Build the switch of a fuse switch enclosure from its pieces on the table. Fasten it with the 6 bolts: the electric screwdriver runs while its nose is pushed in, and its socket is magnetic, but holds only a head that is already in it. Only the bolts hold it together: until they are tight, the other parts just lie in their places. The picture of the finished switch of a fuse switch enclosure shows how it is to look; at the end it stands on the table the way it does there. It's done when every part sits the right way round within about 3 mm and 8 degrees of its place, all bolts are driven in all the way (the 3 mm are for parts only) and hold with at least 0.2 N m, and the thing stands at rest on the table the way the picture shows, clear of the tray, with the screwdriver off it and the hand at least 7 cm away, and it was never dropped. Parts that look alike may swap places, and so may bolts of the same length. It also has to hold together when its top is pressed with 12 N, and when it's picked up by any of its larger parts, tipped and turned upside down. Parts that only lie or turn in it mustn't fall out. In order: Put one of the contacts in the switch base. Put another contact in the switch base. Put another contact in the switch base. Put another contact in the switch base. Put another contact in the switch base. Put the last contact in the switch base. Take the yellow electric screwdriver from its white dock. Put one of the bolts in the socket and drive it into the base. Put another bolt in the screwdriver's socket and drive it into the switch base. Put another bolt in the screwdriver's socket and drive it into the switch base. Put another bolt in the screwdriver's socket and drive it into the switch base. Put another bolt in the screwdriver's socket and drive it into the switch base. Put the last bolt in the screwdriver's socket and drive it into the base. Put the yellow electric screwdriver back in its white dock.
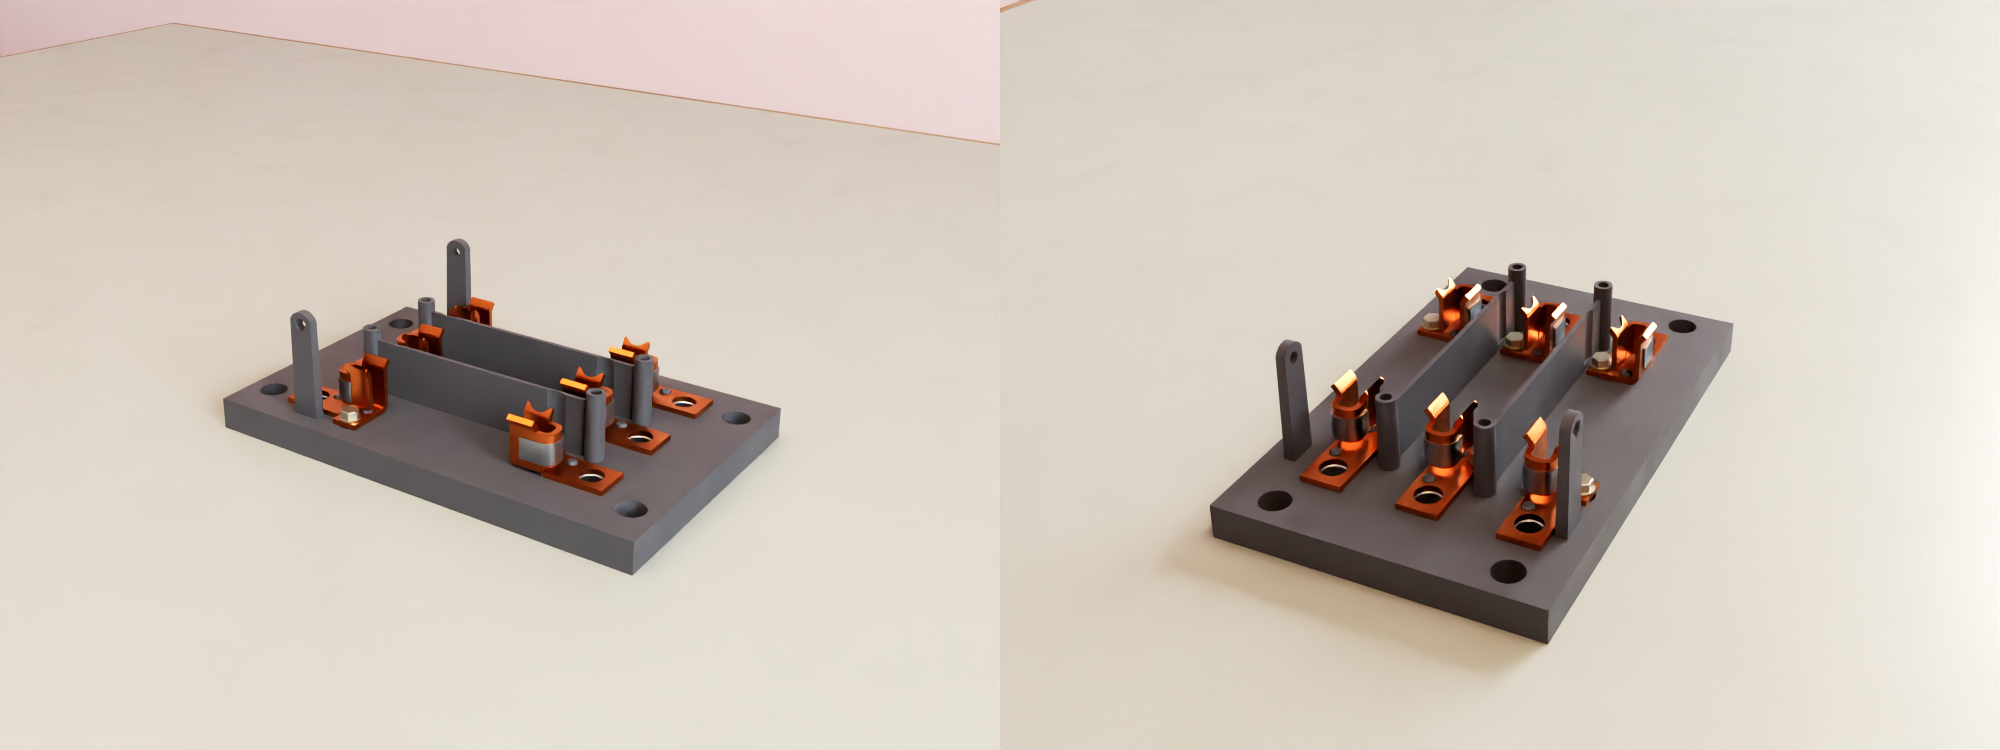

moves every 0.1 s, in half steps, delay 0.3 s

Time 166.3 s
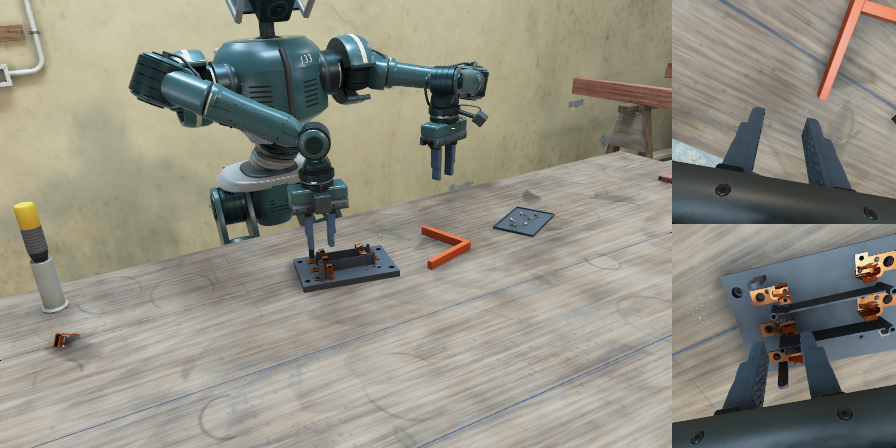C523 R484614490498600499597502524030e415530494 L554599542500600500425500433035e585559610

R405498460500512500500
R405500460500512500500e417498513
R403500461502512501500e413512515
R403500461502510501504
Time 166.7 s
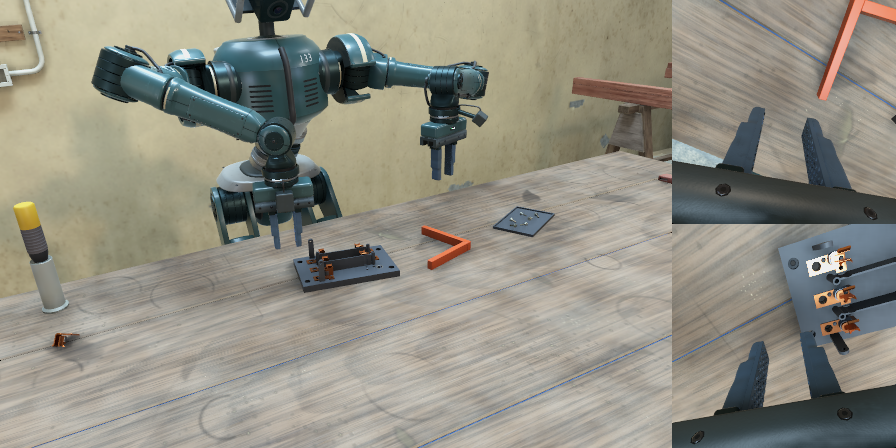C523 R466611482499600499599501517030e399527494 L554599542500600500425500433035e585558610

R402500458499510502500
R407498461499512502500
R410498461499512502500e430526527
R404500459500512500500
